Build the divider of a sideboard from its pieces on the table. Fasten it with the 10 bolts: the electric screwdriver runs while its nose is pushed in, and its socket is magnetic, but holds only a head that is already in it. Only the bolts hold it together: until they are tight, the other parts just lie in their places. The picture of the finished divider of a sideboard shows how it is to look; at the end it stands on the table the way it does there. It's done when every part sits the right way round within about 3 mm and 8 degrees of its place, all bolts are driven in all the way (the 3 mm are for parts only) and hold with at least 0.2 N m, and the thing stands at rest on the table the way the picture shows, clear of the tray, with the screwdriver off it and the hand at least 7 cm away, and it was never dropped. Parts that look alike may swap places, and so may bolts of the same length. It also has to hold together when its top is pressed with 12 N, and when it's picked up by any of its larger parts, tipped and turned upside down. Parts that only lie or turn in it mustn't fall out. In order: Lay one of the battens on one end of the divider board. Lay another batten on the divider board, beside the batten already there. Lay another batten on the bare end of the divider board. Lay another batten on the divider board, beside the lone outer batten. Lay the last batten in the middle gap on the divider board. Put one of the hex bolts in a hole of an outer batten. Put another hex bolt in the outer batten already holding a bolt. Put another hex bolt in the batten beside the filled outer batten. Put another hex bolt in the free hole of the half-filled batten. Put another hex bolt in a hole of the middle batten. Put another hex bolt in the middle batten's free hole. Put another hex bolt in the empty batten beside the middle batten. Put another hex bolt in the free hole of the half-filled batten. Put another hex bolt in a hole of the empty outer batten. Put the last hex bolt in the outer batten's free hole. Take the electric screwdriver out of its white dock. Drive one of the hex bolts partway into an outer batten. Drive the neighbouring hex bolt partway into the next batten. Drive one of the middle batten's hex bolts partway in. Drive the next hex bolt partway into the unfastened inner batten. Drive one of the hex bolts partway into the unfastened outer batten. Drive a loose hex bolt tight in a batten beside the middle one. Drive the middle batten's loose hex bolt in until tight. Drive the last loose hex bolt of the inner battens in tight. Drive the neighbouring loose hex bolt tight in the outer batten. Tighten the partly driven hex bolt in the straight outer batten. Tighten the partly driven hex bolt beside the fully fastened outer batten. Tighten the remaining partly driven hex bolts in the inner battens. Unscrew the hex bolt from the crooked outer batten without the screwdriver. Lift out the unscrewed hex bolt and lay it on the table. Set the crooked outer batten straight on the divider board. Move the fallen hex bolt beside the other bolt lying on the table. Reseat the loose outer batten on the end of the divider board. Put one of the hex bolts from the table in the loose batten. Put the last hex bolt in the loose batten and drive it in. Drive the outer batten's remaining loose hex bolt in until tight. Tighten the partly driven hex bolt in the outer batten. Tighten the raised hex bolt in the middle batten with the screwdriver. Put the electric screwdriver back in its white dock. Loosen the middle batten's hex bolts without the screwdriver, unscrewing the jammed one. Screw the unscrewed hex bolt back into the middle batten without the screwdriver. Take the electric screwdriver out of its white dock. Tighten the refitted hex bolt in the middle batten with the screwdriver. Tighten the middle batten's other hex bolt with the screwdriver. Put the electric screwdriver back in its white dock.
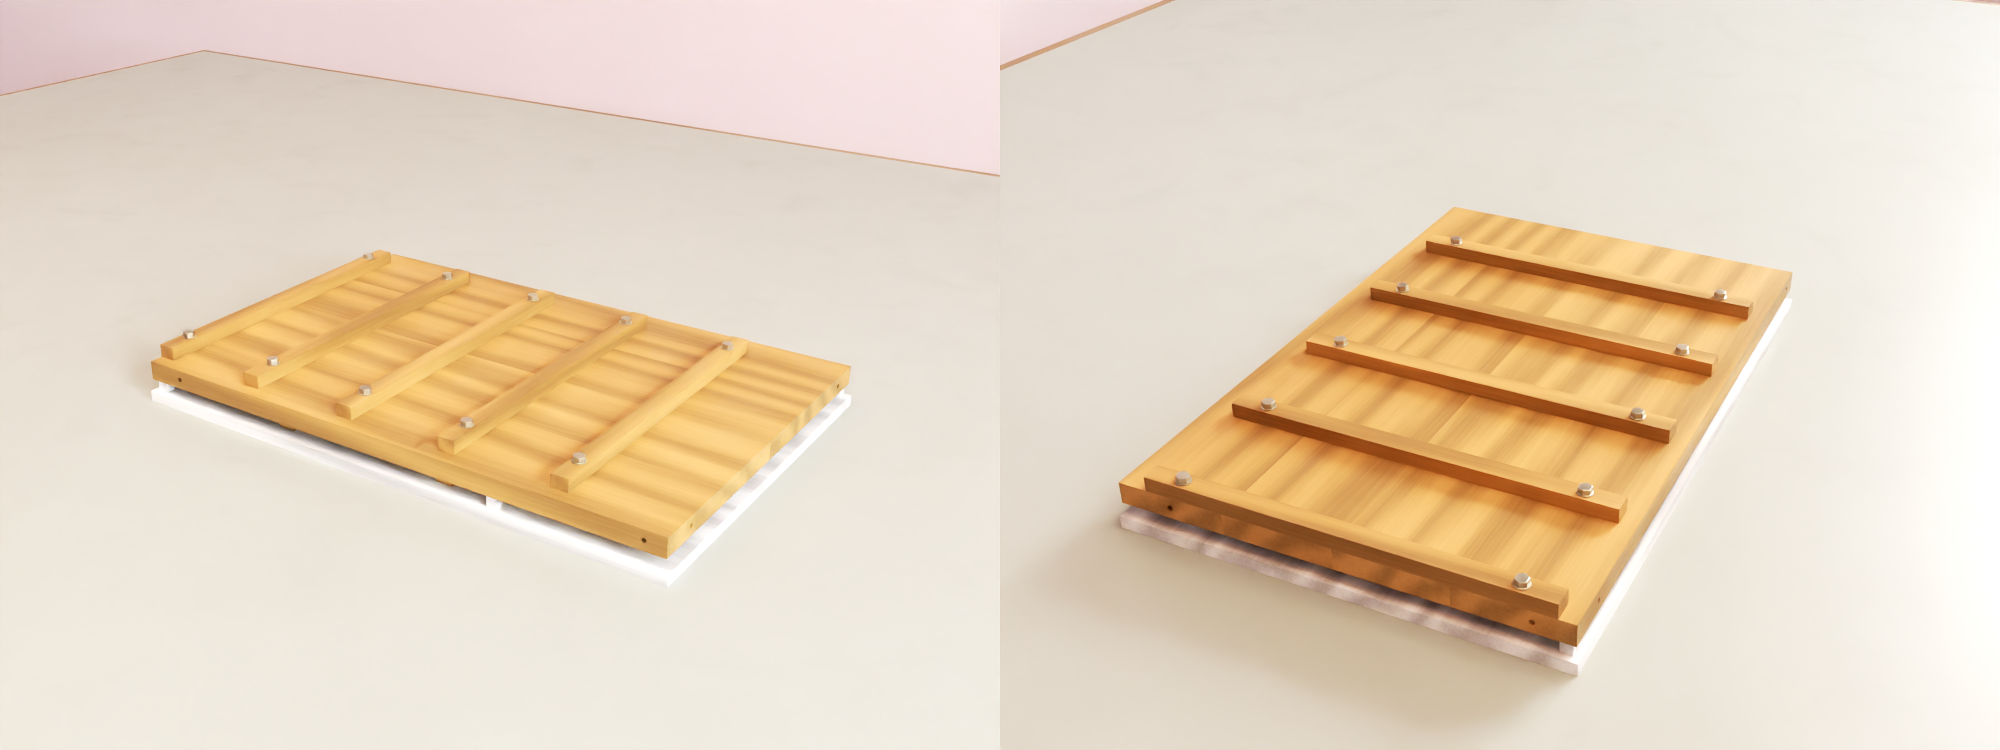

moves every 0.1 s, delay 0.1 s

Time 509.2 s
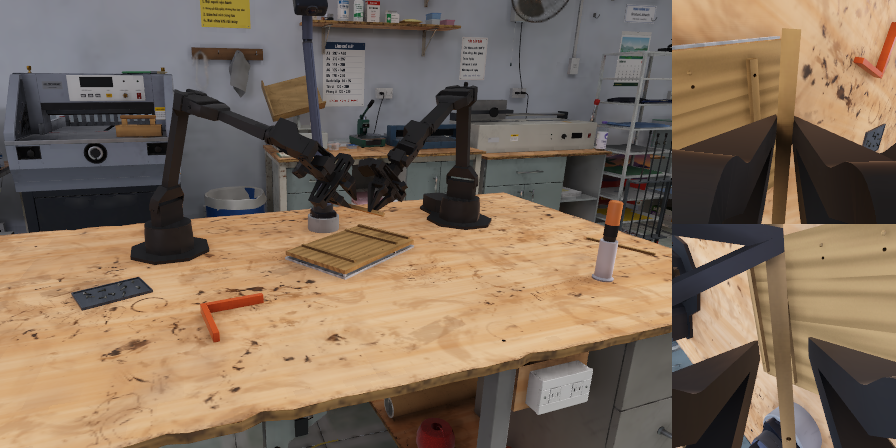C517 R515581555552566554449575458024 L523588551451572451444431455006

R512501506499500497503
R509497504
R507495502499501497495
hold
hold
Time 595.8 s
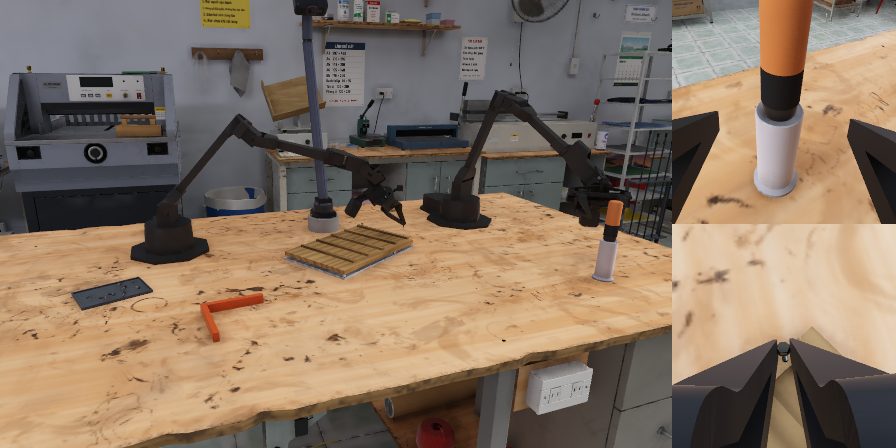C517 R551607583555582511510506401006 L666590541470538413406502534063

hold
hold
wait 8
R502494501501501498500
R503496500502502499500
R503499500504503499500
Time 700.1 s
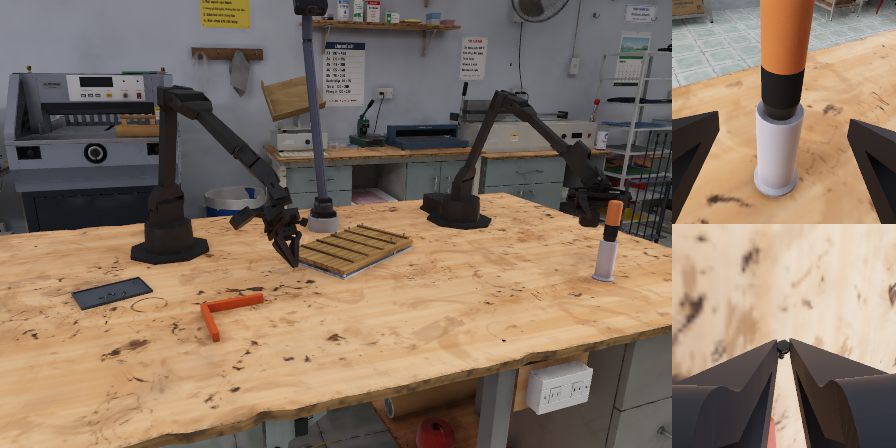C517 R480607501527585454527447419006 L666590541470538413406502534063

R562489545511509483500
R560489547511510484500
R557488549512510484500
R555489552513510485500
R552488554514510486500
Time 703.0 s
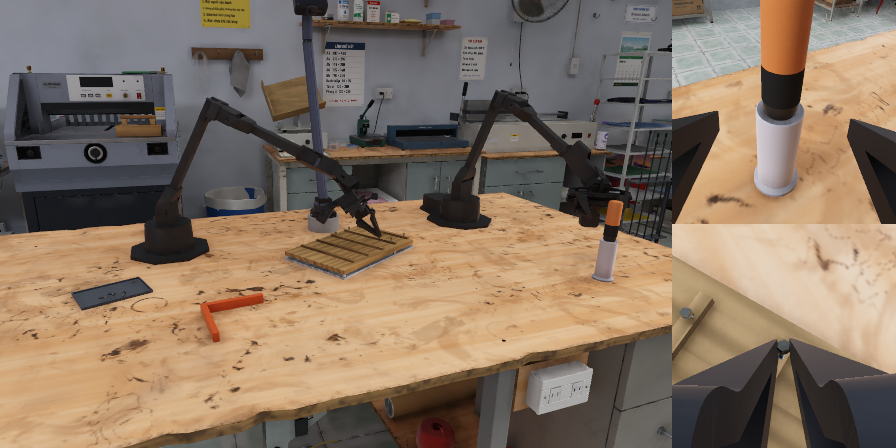C517 R531608558553583485479496402006 L666590541470538413406502534063

R501501500500497498500
R501503500500496498500
R500505500500496498500
R501505500
R501504499501498499500
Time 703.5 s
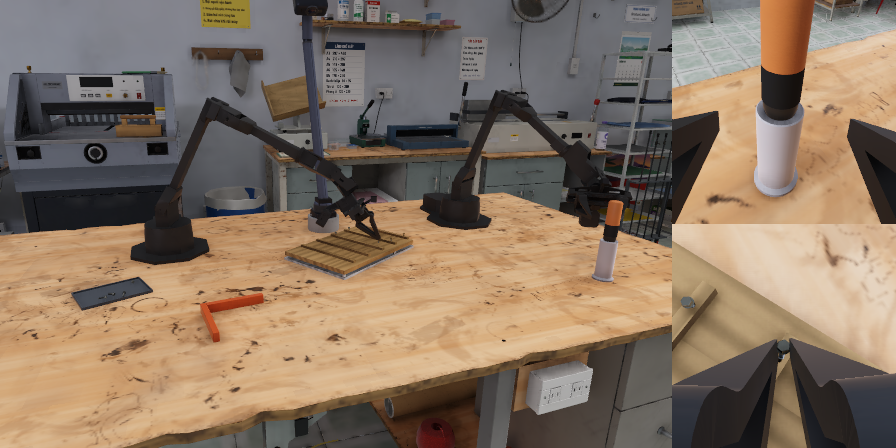C517 R531611558554583488484496401006 L666590541470538413406502534063

R502503499501498499500
R503501498
R505498498500500498500
R506495498500500497500
R507493499
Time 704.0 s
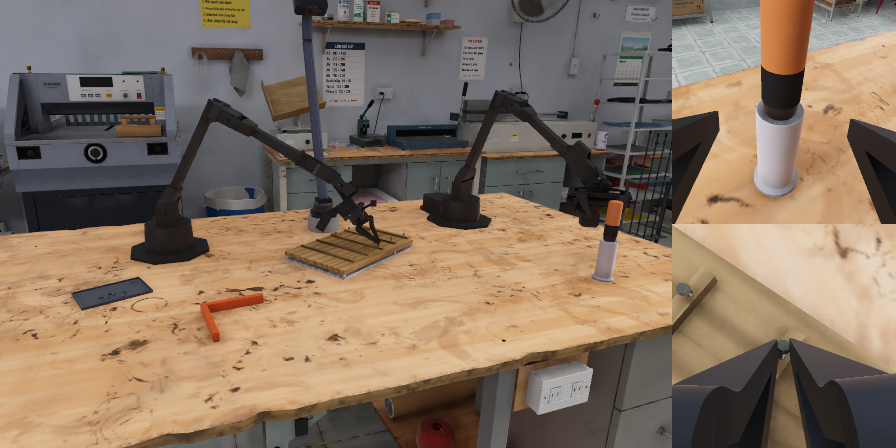C517 R531614558554583490487496401006 L666590541470538413406502534063

hold
hold
hold
hold
hold
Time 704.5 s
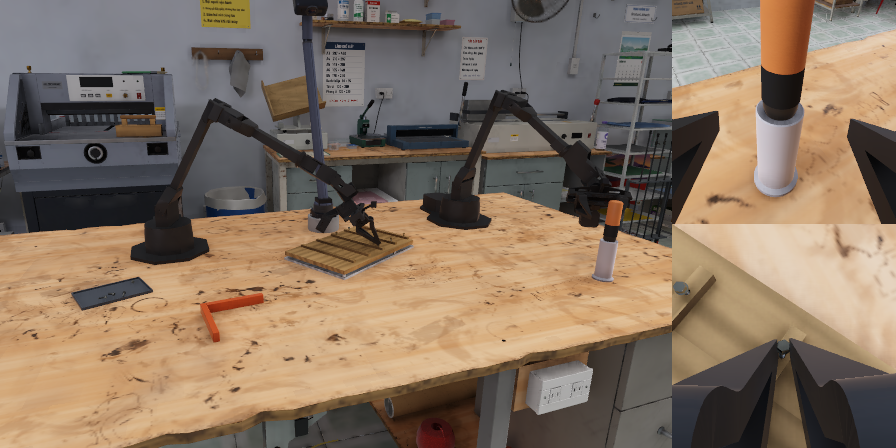C517 R531614558555583490487496401006 L666590541470538413406502534063

hold
hold
hold
hold
hold
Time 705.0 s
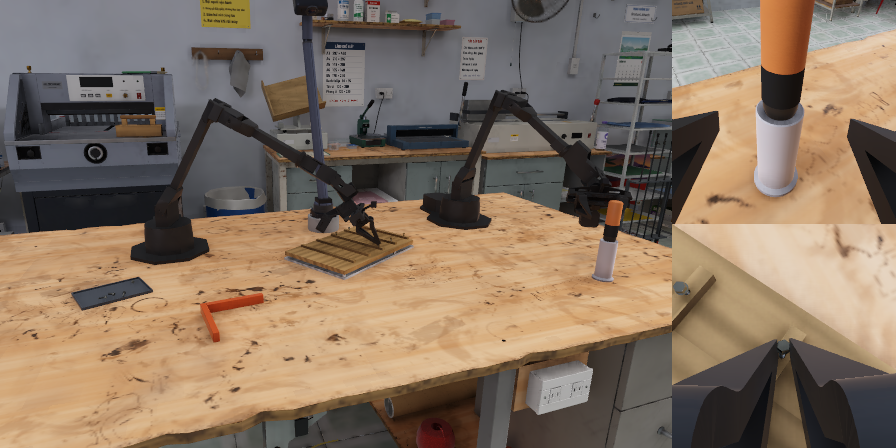C517 R531614558555583490487496401006 L666590541470538413406502534063

R507492499500500497514
R507492499500500497508
hold
hold
R505489500
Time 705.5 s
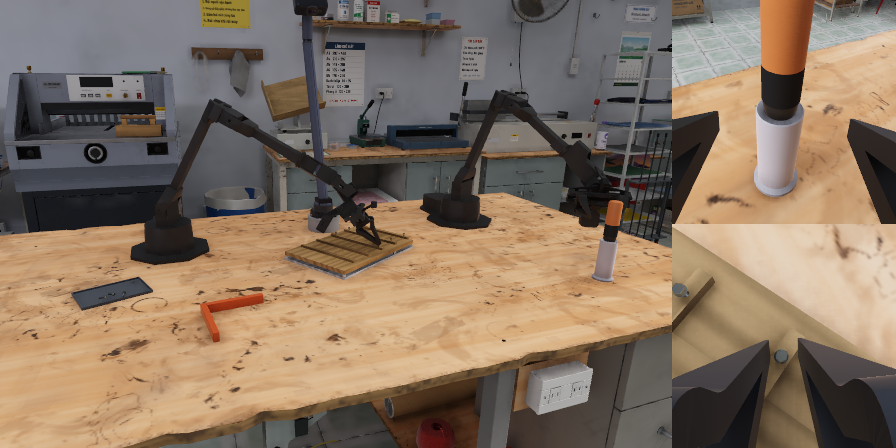C517 R531614558555583490487496401014 L666590541470538413406502534063

R502483500
R499475501
R495465503500499497505
R491454503500499497506
R486446497500500497500
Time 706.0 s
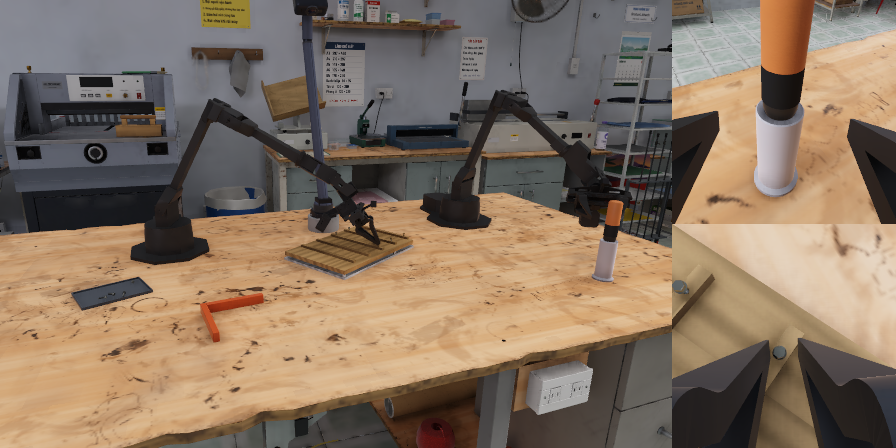C517 R530612558554583490487496401019 L666590541470538413406502534063

R481448485500503499500
R475459468499506502500
R470472451499509505500
R465483441499511507500
R462487439499512508505
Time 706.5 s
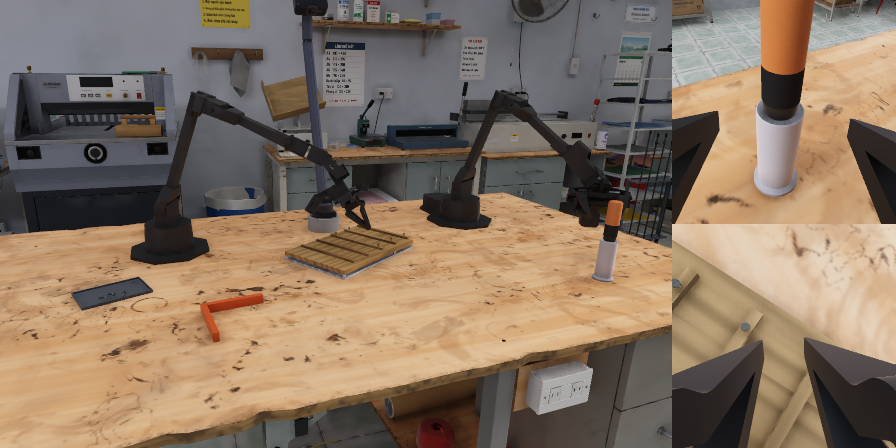C517 R522601552550586487483495402020 L666590541470538413406502534063

R459488441499512508500
R457489444500511508500
R454489447500511509500
R452490449501512509500
R449491452502512509500
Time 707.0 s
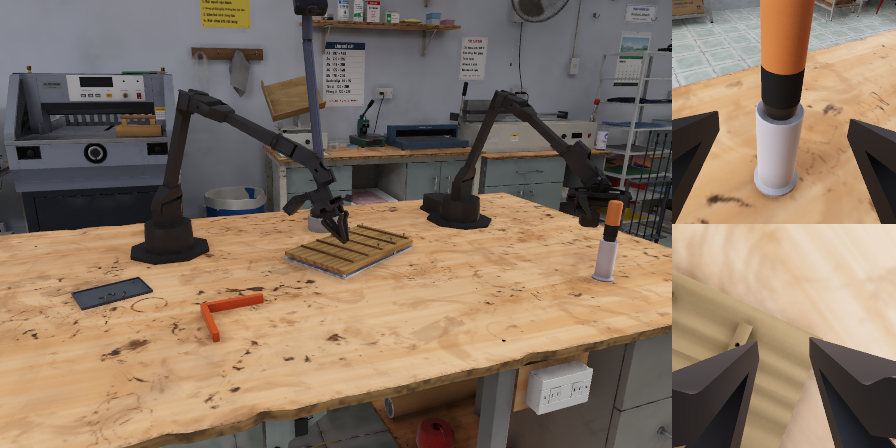C517 R504603526531593481468491406025 L666590541470538413406502534063

R447492455502512509500
R444491458503512509500
R442491461503513509500
R440491464504513509500
R438492467505513508500
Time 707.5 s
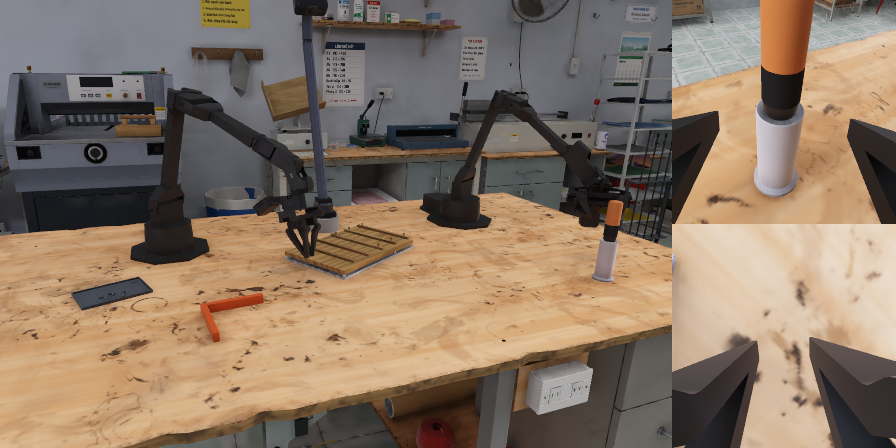C517 R484605511514597481455489411025 L666590541470538413406502534063

R437493470505513509500
R435494474506513509504
R434494478507514509500
R432495482508514508500
R432495487508514508500
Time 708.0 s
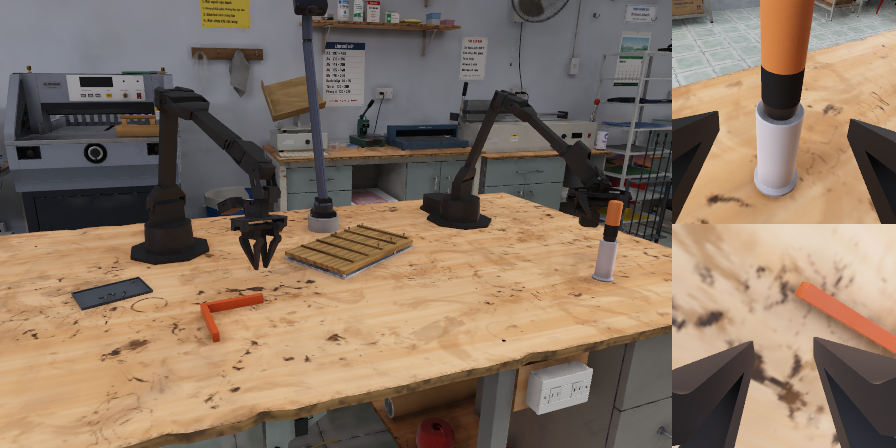C517 R458606499496599490441490420029 L666590541470538413406502534063

R432496492509514508500
R432496497510515508500
R431496501511515507500
R431496505512516507500
R432498511514516506500
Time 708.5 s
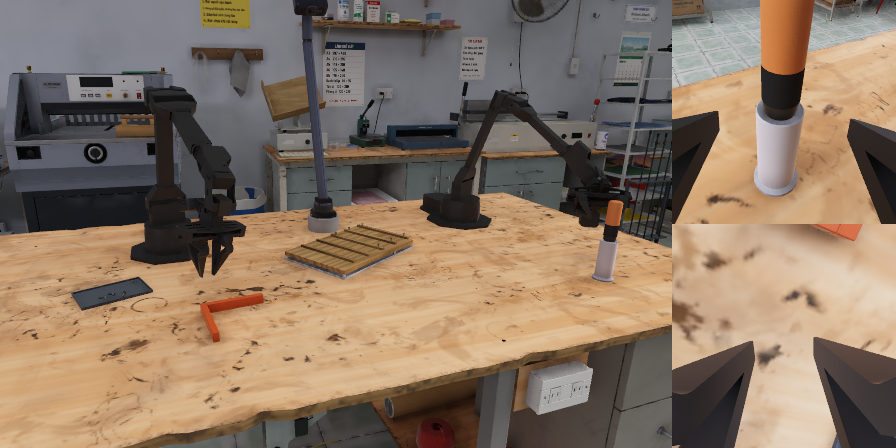C517 R431608496482598508428492431029 L666590541470538413406502534063

R433501517516517506500
R435503522517517506500
R436503528519518505500
R440503532519517504504
R446503535520517503500
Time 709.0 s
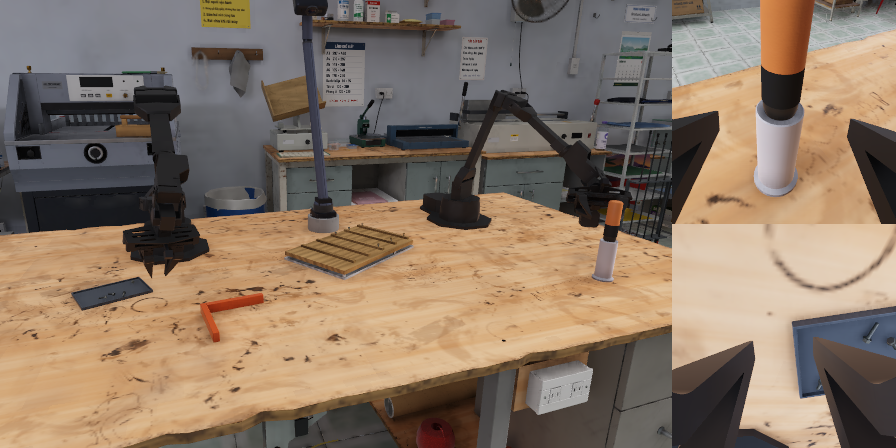C517 R404610502478591534414498449029 L666590541470538413406502534063

R456502533518515502500
R470501526514511501497
R482500517509507500500
hold
R497499505502501500500
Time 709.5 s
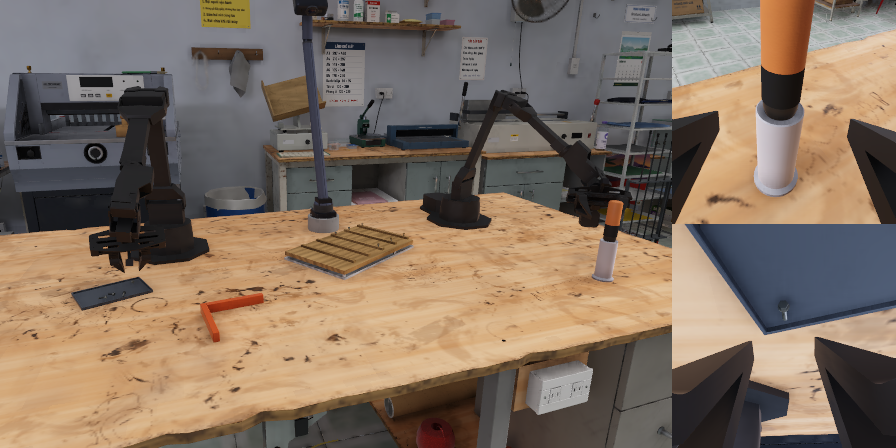C517 R387611513485581557406505467030 L666590541470538413406502534063

hold
hold
hold
hold
hold
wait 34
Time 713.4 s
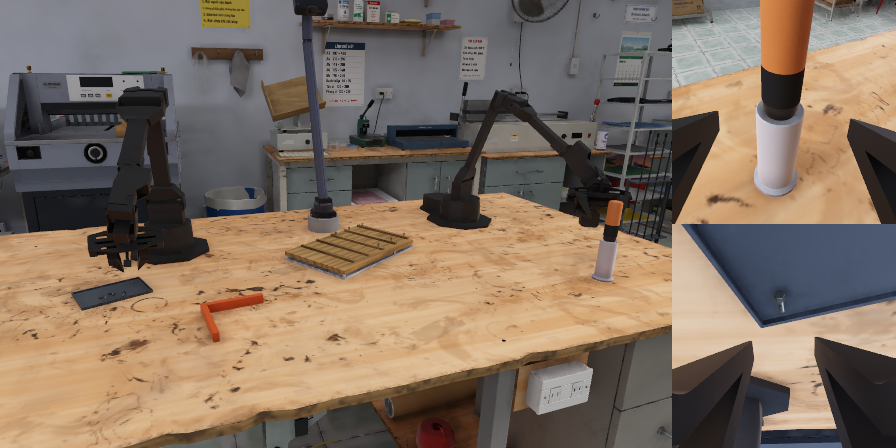C517 R387612514485580559406506468030 L666590541470538413406502534063

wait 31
R500499499499500500492
R500502499
R499507499499499501487
R499513499499498501500
R500517499
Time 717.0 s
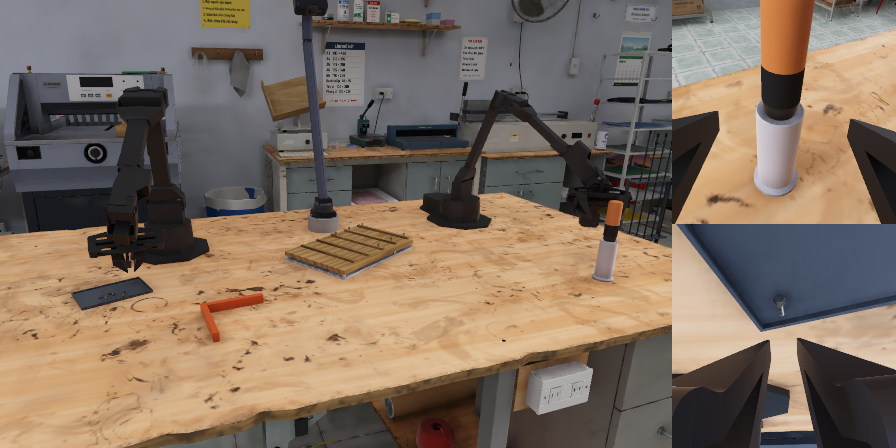C517 R387613514485580558406506468012 L666590541470538413406502534063

R500517499499498501500
R501515499499499501500
R500511500
R500507500
R500503499499500500500
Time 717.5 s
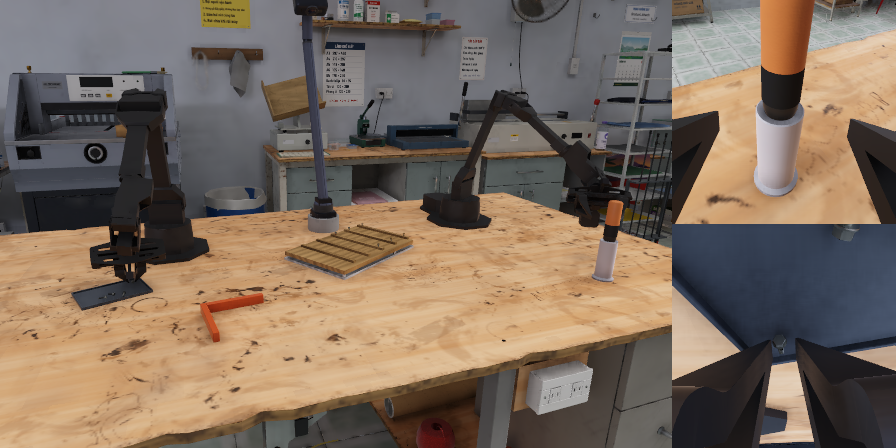C517 R387619514483580557406505466012 L666590541470538413406502534063

R501500497498500500500
hold
R501499497498500500488
hold
hold
hold
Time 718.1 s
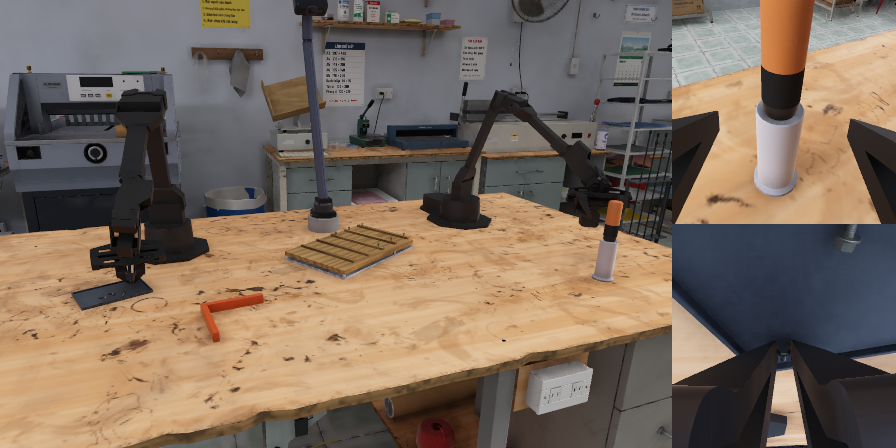C517 R387619514483580557406505466006 L666590541470538413406502534063

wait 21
R501497497
R501493496497500500500
R501488494
R502479493496499500500
R506472491494497501500
R518471486489492503500
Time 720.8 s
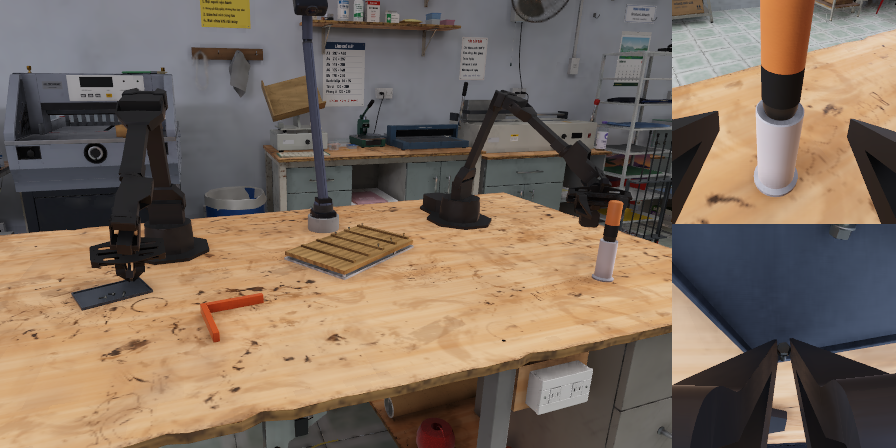C517 R387617514483581557406504466006 L666590541470538413406502534063

R532475482484487505500
R548481479479483507500
R558485479475481506500
R564488483473480505500
R566489488473480502500
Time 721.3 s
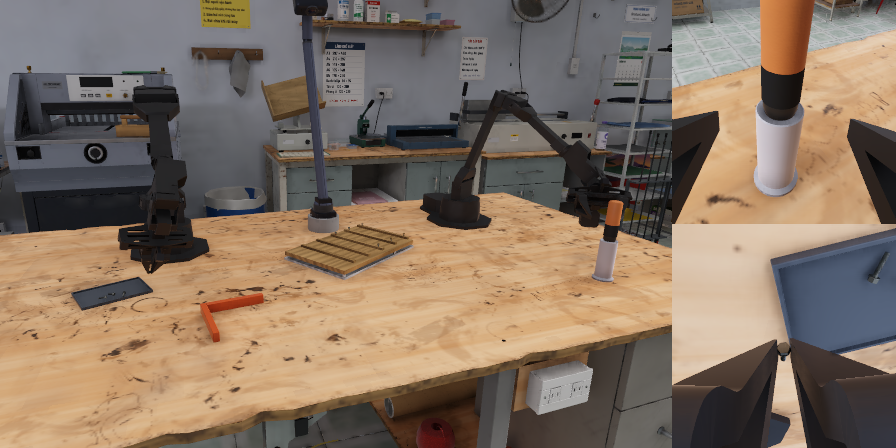C517 R401611509467588535414488450006 L666590541470538413406502534063

R567489494474481499500
R567488499475483497500
R567488504476484494500
R568488509478484492500
R567488514479484489500
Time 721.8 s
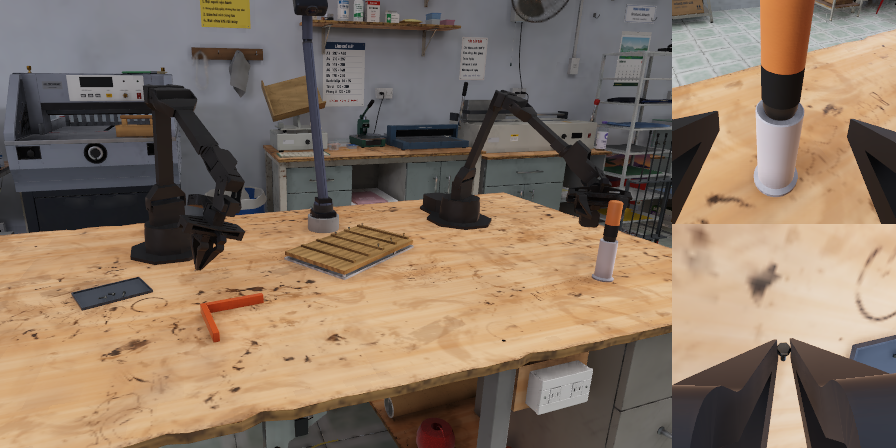C517 R430609509464593494428468438006 L666590541470538413406502534063

R567487519481485488500
R565487524482486486500
R563487529484486485500
R562487534485486483500
R559487539487486482500
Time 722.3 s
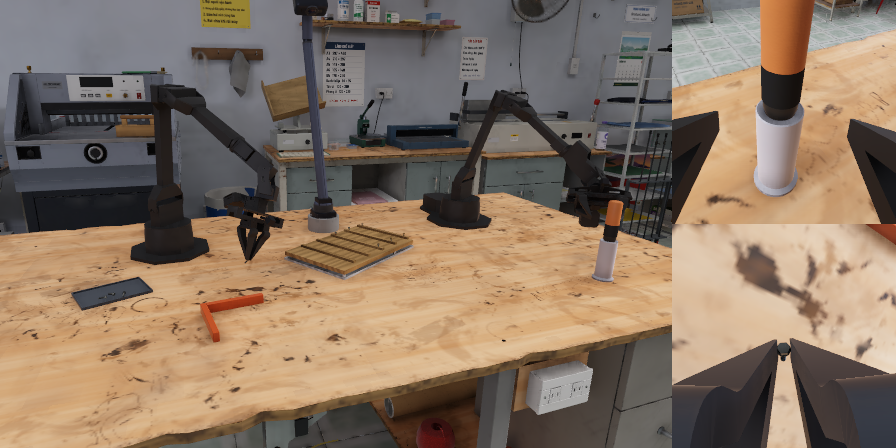C517 R452608518481593470435465433006 L666590541470538413406502534063

R555487544490487481500
R553486547492487480500
R549486550494487480500
R546486553496488480500
R542486557498488480500
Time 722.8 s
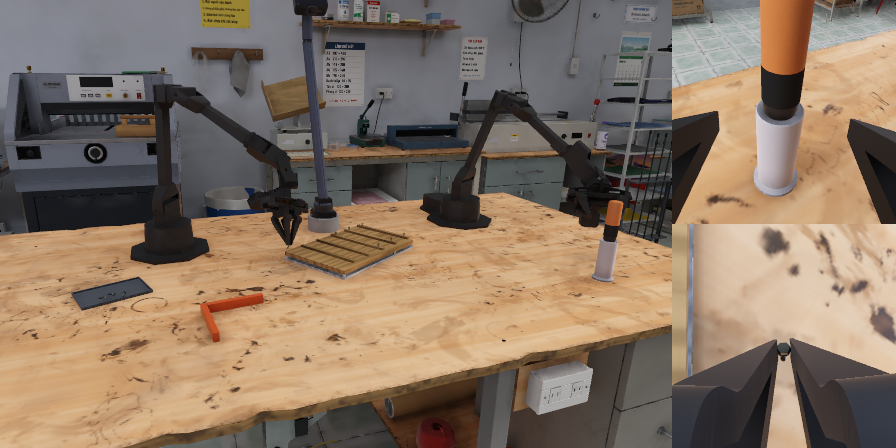C517 R473606537508590458438471427006 L666590541470538413406502534063

R539485560500488480500
R535485562502488480500
R532487562503488481500
R526493557504488484500
R520501548504488488500
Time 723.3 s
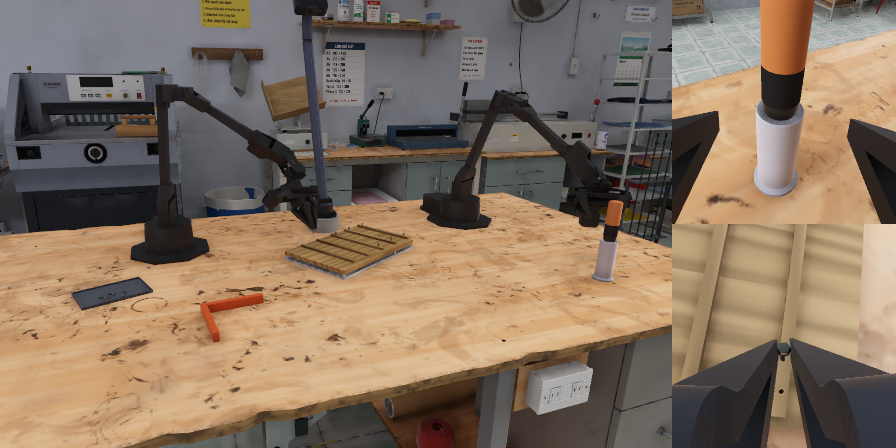C517 R487604561535586463444487418006 L666590541470538413406502534063

R513508530503489492500
R508514515501491495500
R505511504
R503507501500496499500
hold
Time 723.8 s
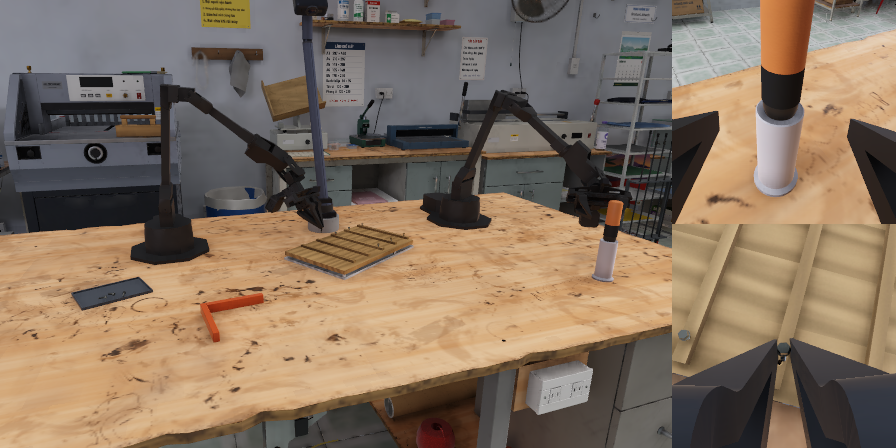C517 R491607571547583470454494411006 L666590541470538413406502534063

hold
hold
hold
hold
R501499499500500499500
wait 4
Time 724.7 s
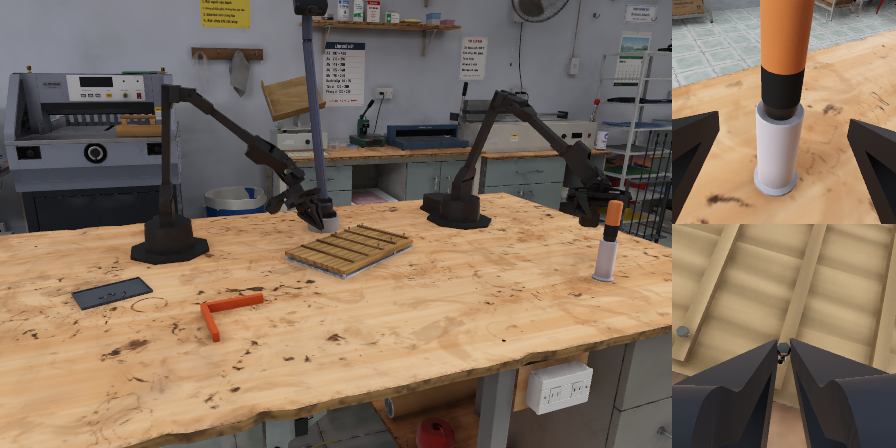C517 R491608571547583471455494411006 L666590541470538413406502534063

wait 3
R501500500501499499500
R502503500502498498500
R502507499503497498500
R501509498503497497500
R501509498502497498500
R501507498
R501505499500498499500
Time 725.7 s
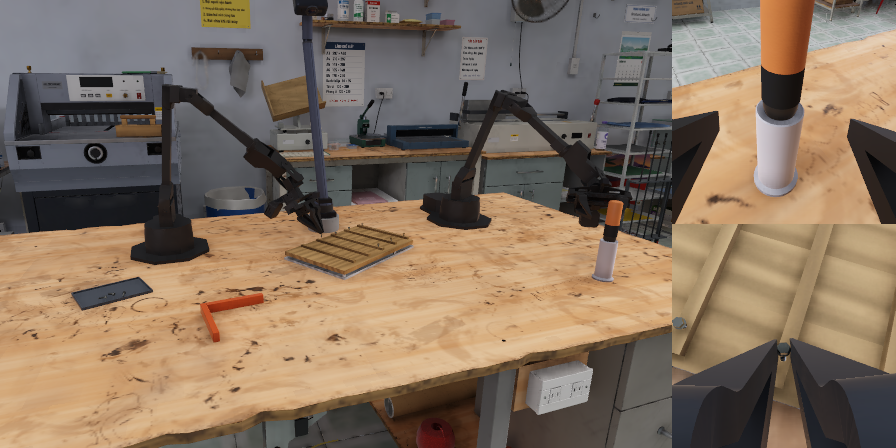C517 R491611570550583475458498409006 L666590541470538413406502534063

R501504499500498499500
R503502499
R506500500501499498500
R506499500
R506497500
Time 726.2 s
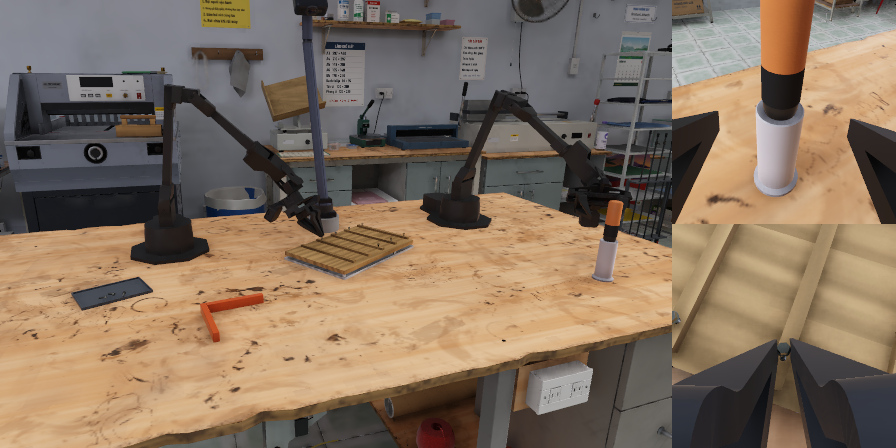C517 R492613570551583476460498408006 L666590541470538413406502534063

hold
hold
hold
hold
hold
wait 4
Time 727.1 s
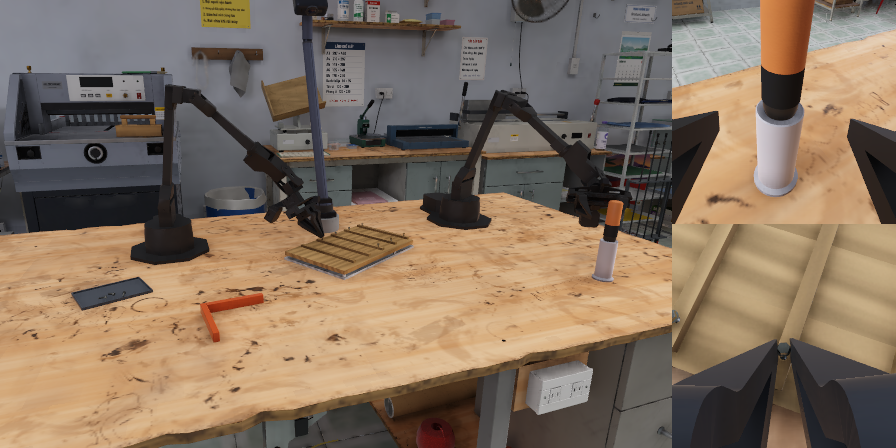C517 R492613570551583476460498408006 L666590541470538413406502534063

R506496500500500498515
R506496500500500498508
hold
hold
hold
hold
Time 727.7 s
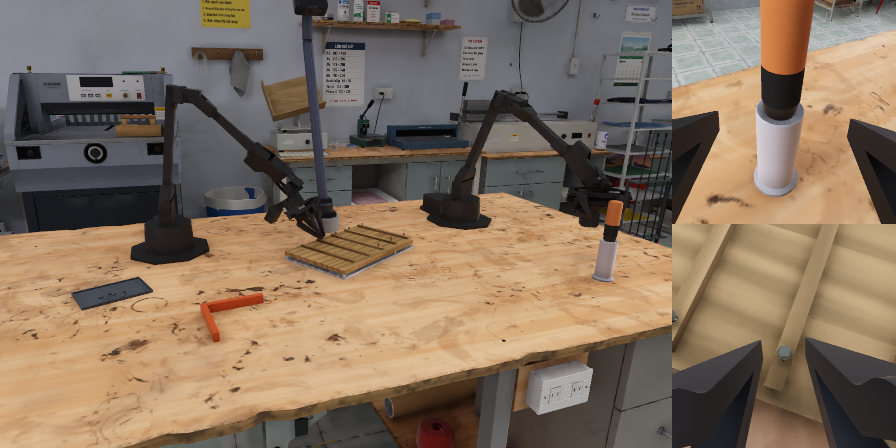C517 R492614570550583476460498408021 L666590541470538413406502534063

hold
hold
R504492501
R501489502
R498482503
R494472505501499498505
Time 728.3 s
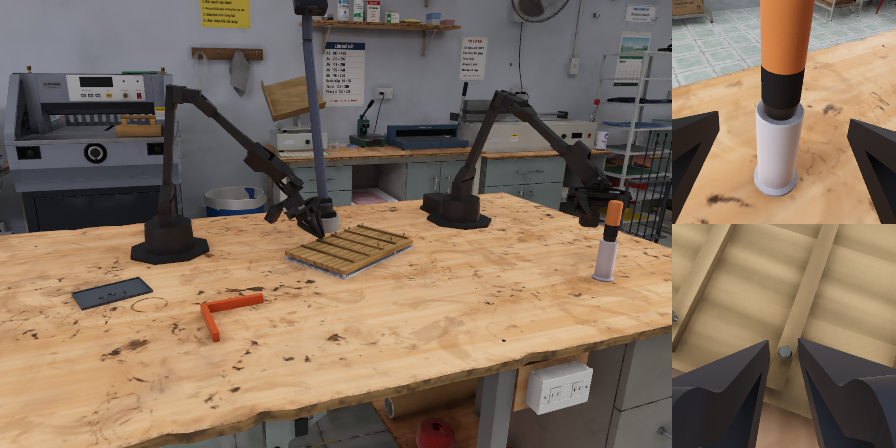C517 R492614570550583476460498408014 L666590541470538413406502534063

R492461503503501497506
R492454497506506496500
R491458484511516495500
R489470467516527494500
R488482453520535493500
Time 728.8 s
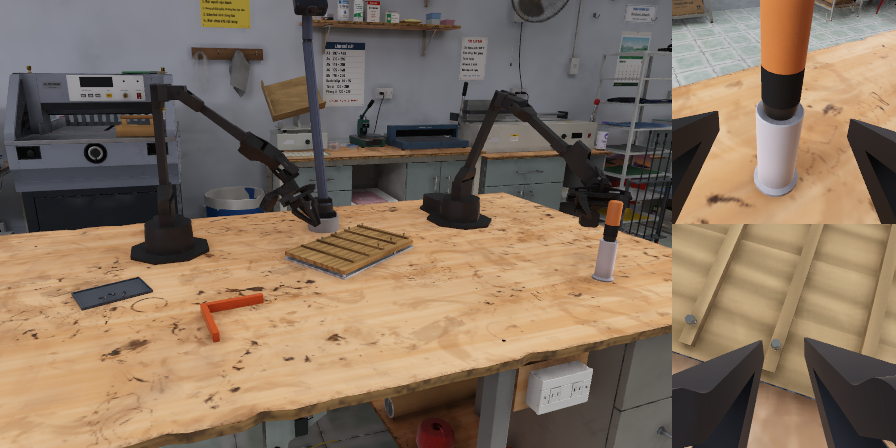C517 R488604570549584478456502410020 L666590541470538413406502534063

R486490444523540492500
R482496442523542492505
R480497443522543490500
R477497445522544490500
R475496446521544489500
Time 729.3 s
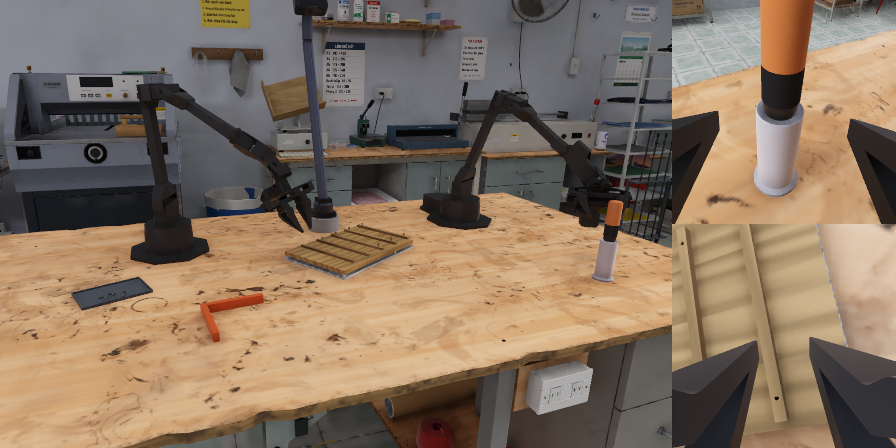C517 R481602549543587478418528450025 L666590541470538413406502534063

R472495447520544488500
R470495449519545487500
R467496451518545486500
R464497452517545485500
R461497454516546485500
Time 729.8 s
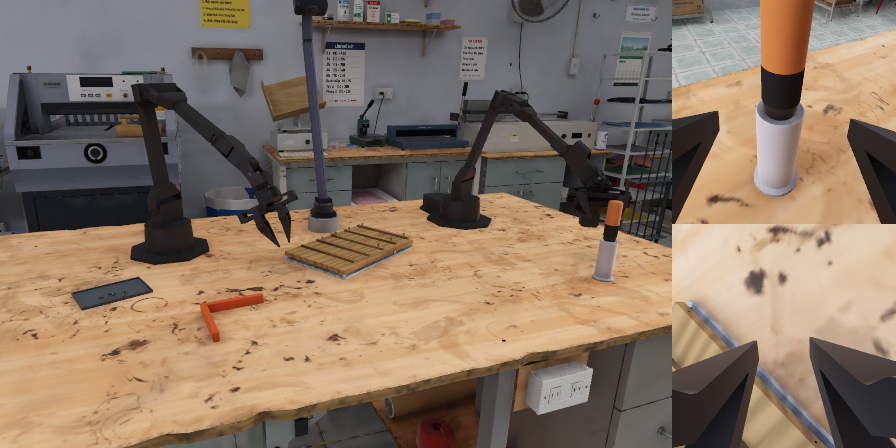C517 R468604526540589477414545523025 L666590541470538413406502534063

R458497455516546484500
R456497458515546484500
R454498460514547483500
R452498462513548483504
R450498465512548483500
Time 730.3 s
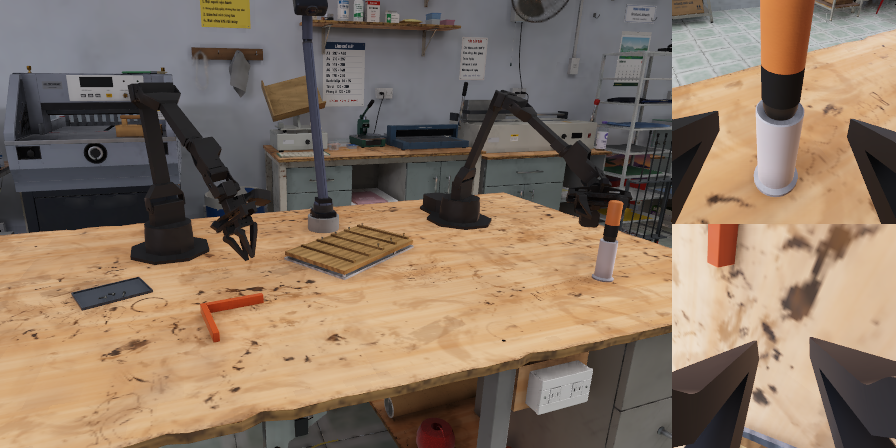C517 R452606511540587472451546574025 L666590541470538413406502534063

R447498467511548483500
R444498470510548482500
R442499473509549482500
R441499477508549482500
R440500481507549481500
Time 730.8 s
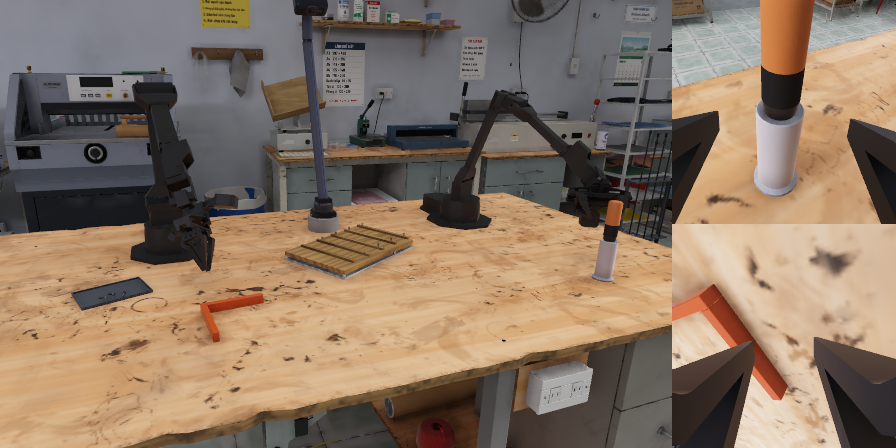C517 R430608498536585462519533592029 L666590541470538413406502534063

R438501485506549481500
R436501489505550481500
R435502494505551481500
R436502499503549482500
R439501502502547483500
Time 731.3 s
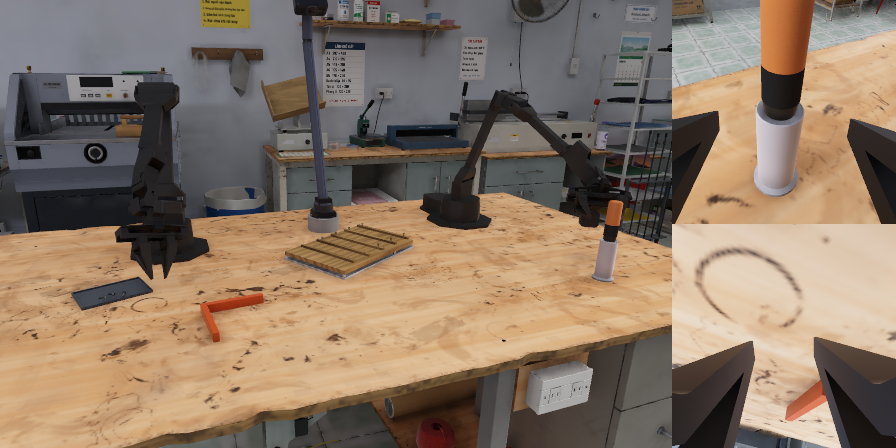C517 R403610493525582448584508553029 L666590541470538413406502534063

R450500504501539486500
R465499503500528490500
R480498501499516494500
R490497500
hold
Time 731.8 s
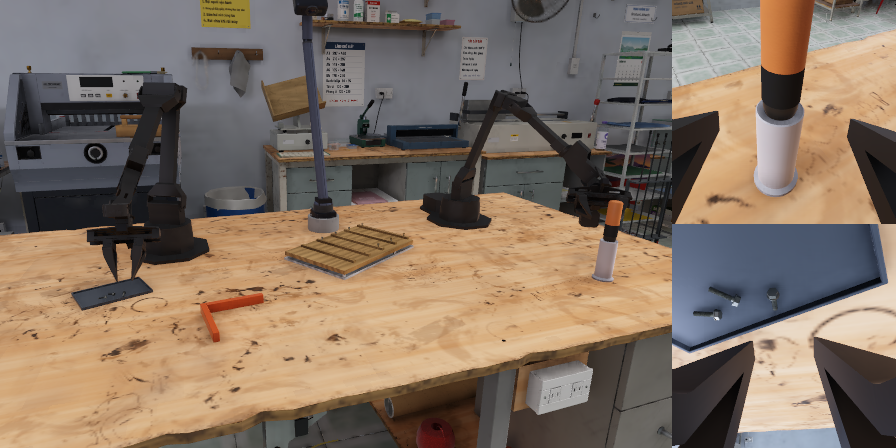C517 R388612495514581442599493514029 L666590541470538413406502534063

hold
hold
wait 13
R499496498498501501503
R499498499499501501500
R499502499500501500485
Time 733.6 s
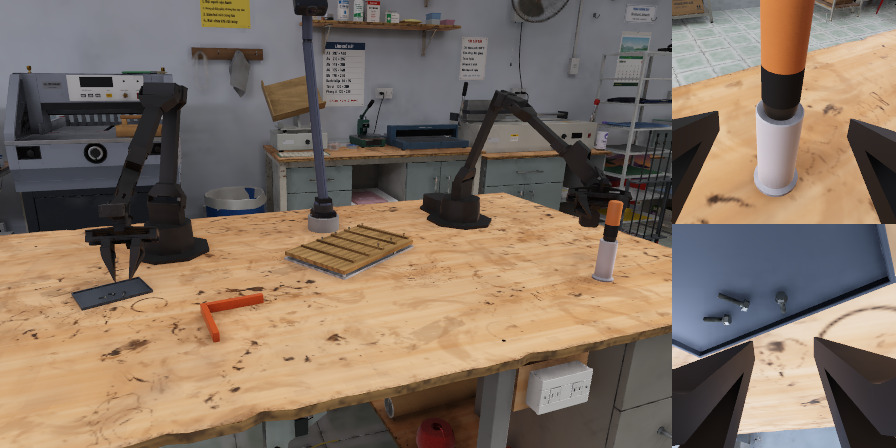C517 R387612495514580442599492512030 L666590541470538413406502534063

R500507500500500500500
R501513500499500500481
R500515500
R500514499
R500512499500503499500
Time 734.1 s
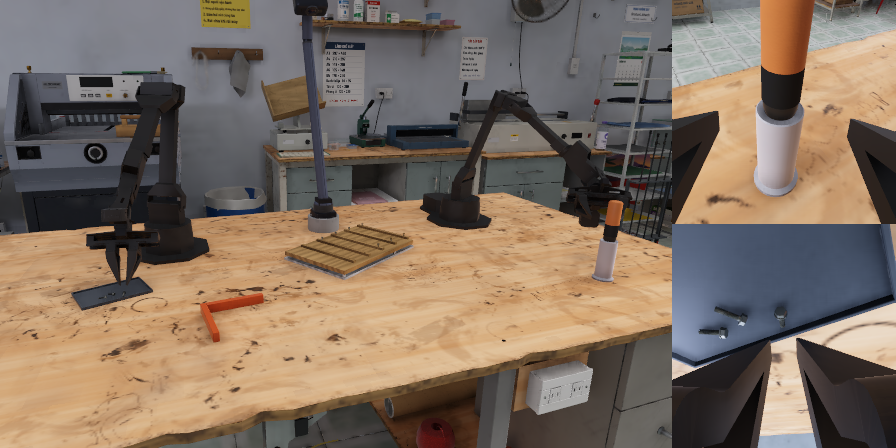C517 R387615495513580441599493514012 L666590541470538413406502534063

R500511499
R499508499500502500500
R499506500
hold
R500503502
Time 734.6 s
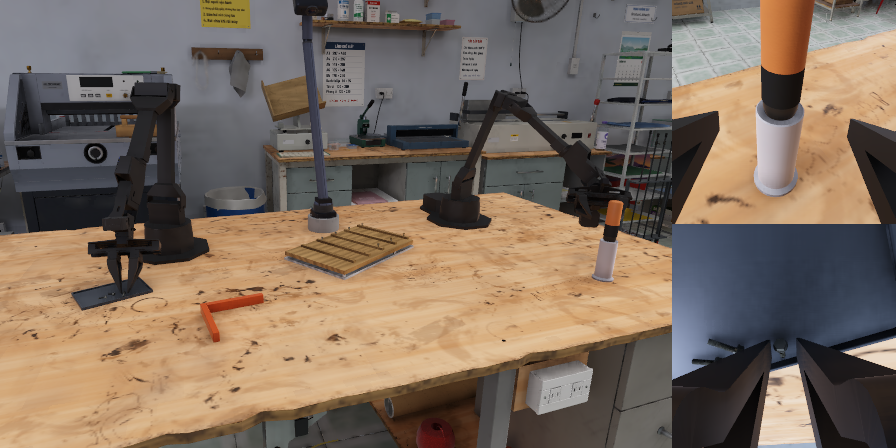C517 R386619494512580441599494512012 L666590541470538413406502534063

hold
R500502502
hold
R500502502501500500487
hold
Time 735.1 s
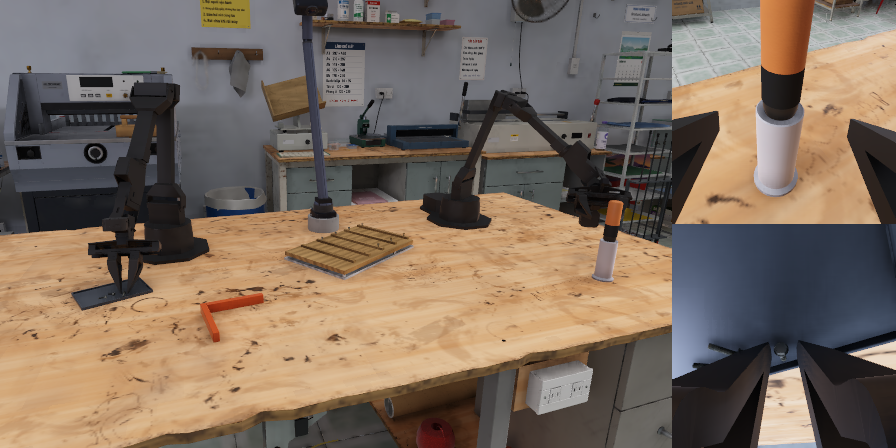C517 R386619494512579441599493511013 L666590541470538413406502534063

hold
hold
hold
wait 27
R500498499500500500500
R500493496498500500500
